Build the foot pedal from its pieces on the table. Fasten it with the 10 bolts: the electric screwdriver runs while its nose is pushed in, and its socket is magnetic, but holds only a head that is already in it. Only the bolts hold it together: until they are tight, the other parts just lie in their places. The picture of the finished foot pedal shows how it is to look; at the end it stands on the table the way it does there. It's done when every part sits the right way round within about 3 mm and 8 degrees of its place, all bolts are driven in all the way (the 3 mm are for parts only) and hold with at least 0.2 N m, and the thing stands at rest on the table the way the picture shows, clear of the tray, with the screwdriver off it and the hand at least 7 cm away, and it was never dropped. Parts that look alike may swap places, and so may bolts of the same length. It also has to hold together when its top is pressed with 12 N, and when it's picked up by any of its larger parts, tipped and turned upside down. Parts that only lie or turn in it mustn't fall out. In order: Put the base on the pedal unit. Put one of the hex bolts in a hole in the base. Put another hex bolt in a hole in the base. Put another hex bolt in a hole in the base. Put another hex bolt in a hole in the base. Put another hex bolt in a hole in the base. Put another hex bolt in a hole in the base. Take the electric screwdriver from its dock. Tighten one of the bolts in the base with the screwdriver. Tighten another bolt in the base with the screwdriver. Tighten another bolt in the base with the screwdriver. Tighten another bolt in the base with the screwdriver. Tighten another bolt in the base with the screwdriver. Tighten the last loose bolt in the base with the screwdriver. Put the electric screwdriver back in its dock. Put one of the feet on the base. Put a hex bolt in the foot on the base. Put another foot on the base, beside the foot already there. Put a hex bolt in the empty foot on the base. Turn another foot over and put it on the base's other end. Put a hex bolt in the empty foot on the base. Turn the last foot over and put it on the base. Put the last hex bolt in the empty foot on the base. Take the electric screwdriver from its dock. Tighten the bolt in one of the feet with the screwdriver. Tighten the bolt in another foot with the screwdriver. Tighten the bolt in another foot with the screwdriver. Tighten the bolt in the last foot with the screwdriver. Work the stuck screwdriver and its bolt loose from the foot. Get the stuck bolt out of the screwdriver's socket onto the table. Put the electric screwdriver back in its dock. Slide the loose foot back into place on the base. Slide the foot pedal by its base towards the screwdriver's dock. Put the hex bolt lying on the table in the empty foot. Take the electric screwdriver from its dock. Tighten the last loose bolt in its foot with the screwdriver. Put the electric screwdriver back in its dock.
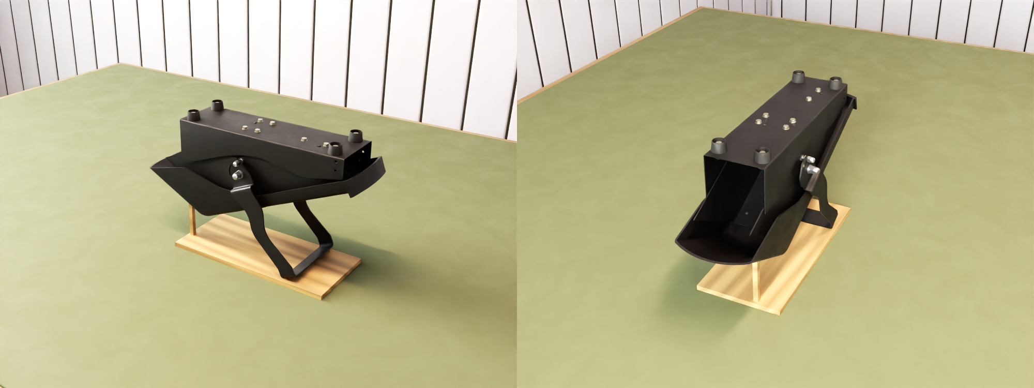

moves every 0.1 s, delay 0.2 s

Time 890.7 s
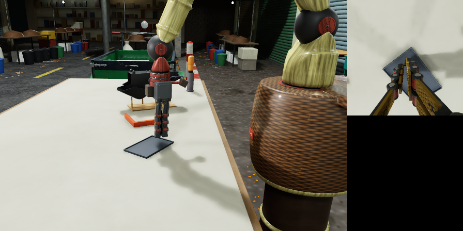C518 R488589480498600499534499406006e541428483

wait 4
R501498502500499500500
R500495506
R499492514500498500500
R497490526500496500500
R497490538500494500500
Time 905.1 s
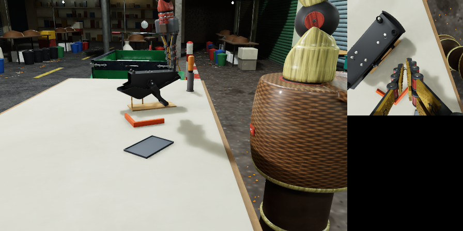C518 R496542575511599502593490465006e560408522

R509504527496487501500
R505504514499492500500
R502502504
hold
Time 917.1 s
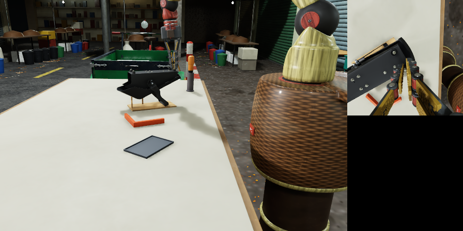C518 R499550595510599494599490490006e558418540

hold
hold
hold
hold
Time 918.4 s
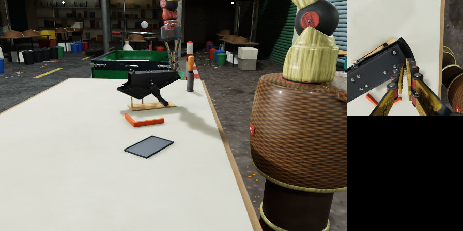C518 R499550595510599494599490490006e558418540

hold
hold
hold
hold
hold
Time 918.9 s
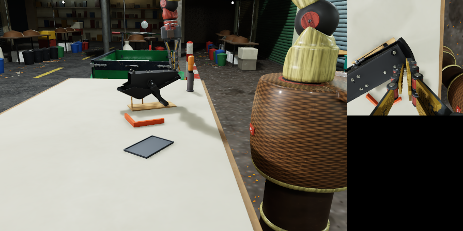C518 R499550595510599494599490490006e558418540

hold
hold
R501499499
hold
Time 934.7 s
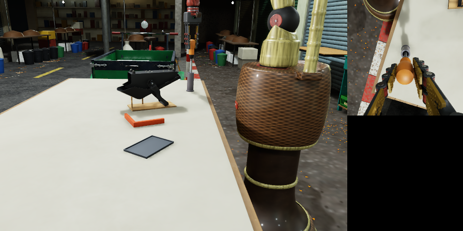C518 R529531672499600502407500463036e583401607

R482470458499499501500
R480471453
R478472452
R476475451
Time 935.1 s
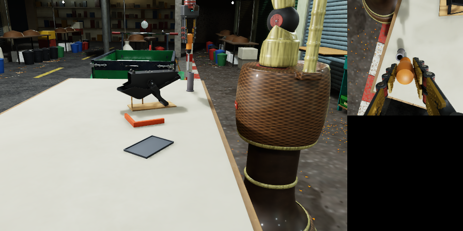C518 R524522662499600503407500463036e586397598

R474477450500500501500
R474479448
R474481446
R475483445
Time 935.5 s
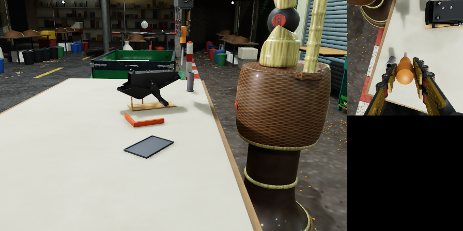C518 R514513643499600503407500463036e588394588

R475487446
R476491451
R479495458
R486499470
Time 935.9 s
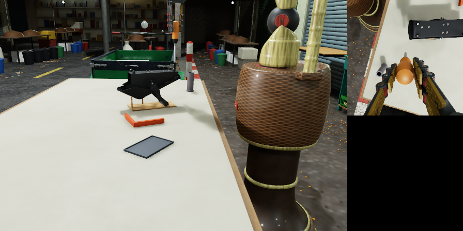C518 R503507621499600504407500463036e588392581

R492502481
R498501492
hold
R501498500500500501500
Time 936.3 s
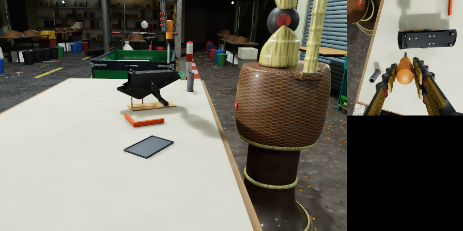C518 R496507608498600503407500463036e586392578

hold
hold
hold
hold
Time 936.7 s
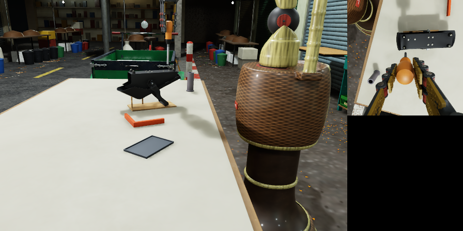C518 R496507608498600503407499463036e586392578

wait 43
R502498499
R503498498
R505498496499500499500
R506498493
R506499491499500499500
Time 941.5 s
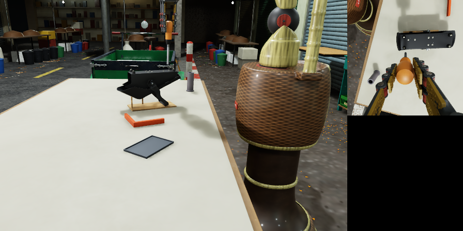C518 R496507607498600503407499463036e586392578

R505500492
R504500495499500499500
hold
hold
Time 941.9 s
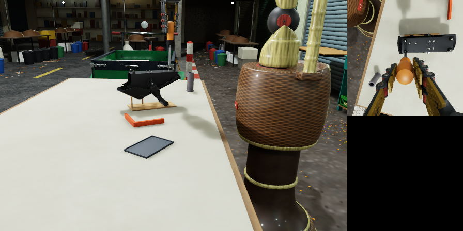C518 R498508604499600502407500463036e587392577

hold
hold
hold
hold
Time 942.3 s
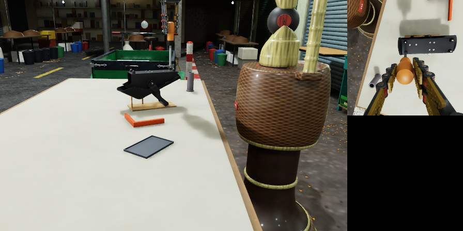C518 R499508604500600501407500463036e586392577

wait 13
R501498500
R501499500
hold
hold
hold
hold
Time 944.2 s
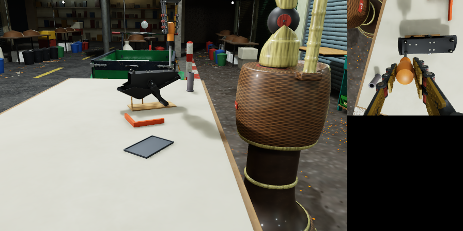C518 R498508604500600501407500463036e586392577

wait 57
R502499500
R502500500
R502501500
hold
R501500500
hold
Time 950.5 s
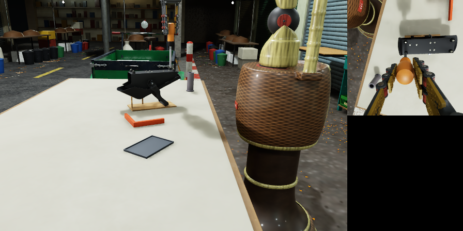C518 R499509604500600501407500463036e586392577

R501500500
hold
R501499500
hold
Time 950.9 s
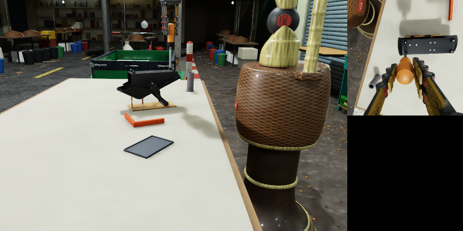C518 R499510604500600501407500463036e586393577

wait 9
R501498500
hold
hold
R500498500
hold
hold
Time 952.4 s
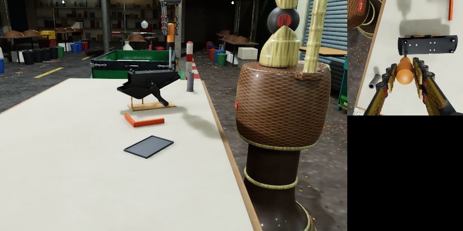C518 R498510604500600501407500463036e586393578

R502499499
hold
R503498500
hold
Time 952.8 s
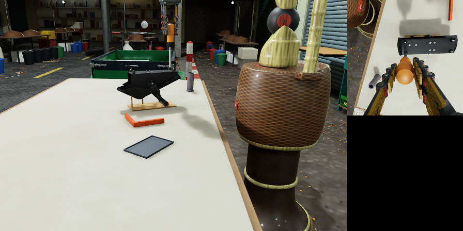C518 R498510604500600501407500463036e585393578

R502498501
R501499501
R501499501
R501500502
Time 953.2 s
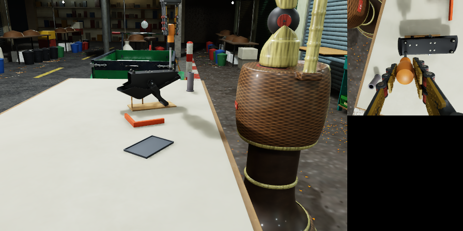C518 R499510604500600501407500463036e586393577

R501499501
R500499501
hold
R500499500
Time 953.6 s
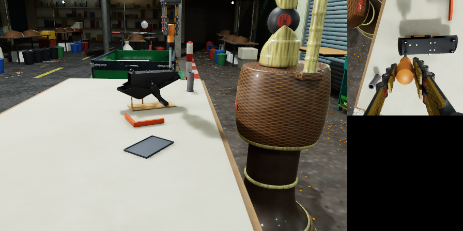C518 R499510604500600501407500463036e586393578

R500499499
hold
R500498499
hold
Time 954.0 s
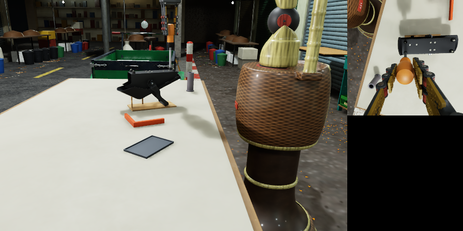C518 R498510604500600501407501463036e585393578

hold
hold
hold
hold
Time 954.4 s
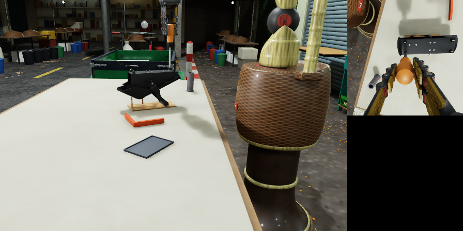C518 R498510604500600502407500463036e585393578

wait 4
R502499500
R503500500
R504502500
R503505500
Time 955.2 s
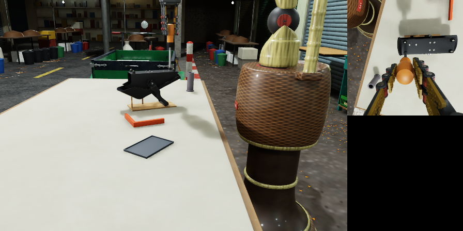C518 R498510604500600501407500463036e585393578

R502505500
hold
hold
R502499500
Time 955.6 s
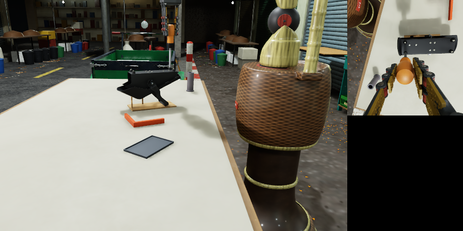C518 R498511604499600501407500463036e585393578

R502498500
R502497500
R502498500
hold
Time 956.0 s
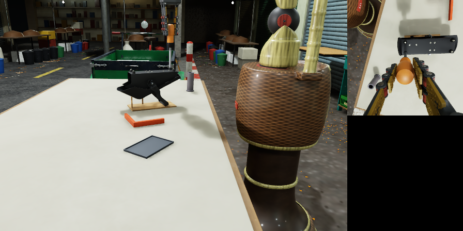C518 R498511604499600501407500463036e585393578

hold
hold
hold
hold
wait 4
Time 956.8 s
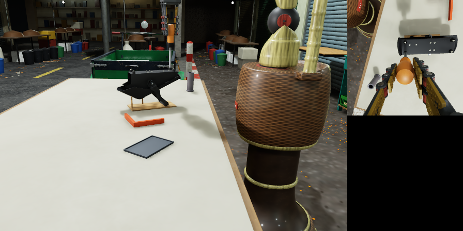C518 R498511604499600501407500463036e586393578

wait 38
R501499500
hold
hold
hold
hold
R501499500
hold
R501498499
R502498499
hold
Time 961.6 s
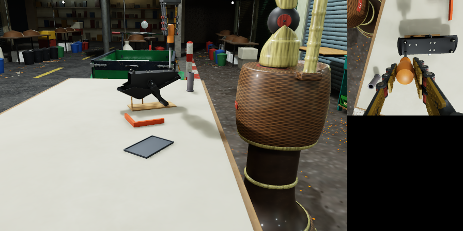C518 R498511604500600501407500463036e585393578

R503499500
R502499501
R502498501
hold
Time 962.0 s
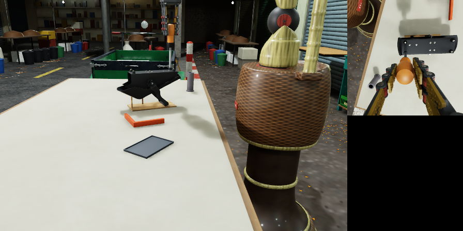C518 R499511604499600502407500463036e586393577

R501499501
R501499502
hold
R500498501
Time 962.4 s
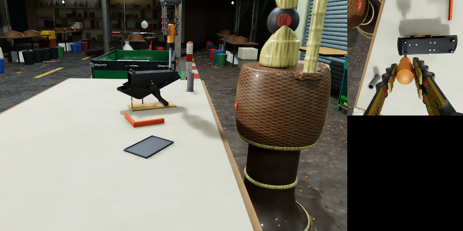C518 R499511604499600501407500463036e586393578

R500498500
R500499499
hold
R501498499
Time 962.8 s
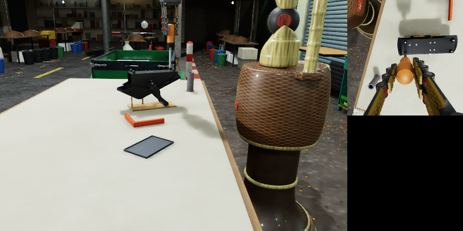C518 R498511604500600501407500463036e585393578

hold
R500499500
hold
hold
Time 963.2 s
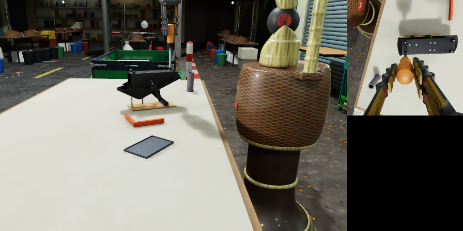C518 R498511604500600502407500463036e585393578

hold
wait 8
R502500500
R503501500
R504502500
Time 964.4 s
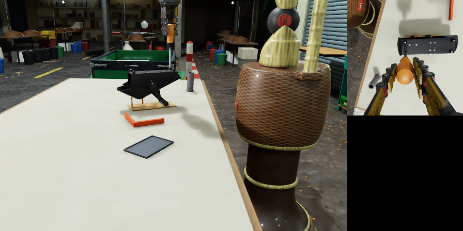C518 R498511604500600501407501463036e585393578

R503502500
hold
R502502500
R502503500
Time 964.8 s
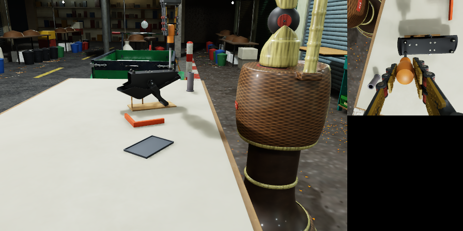C518 R499511604499600502407500463036e585393578

hold
hold
hold
R502502500
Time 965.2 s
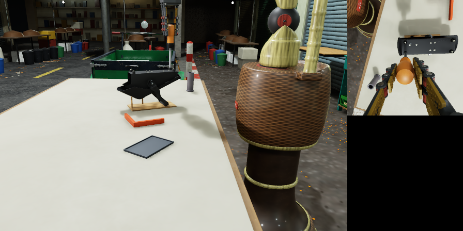C518 R498511604499600501407500463036e585393578

R502503500
hold
hold
hold
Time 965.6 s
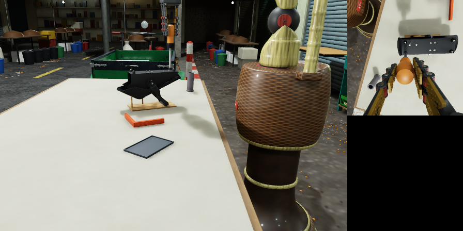C518 R498511604499600501407500463036e585393578

hold
R502503500
hold
hold
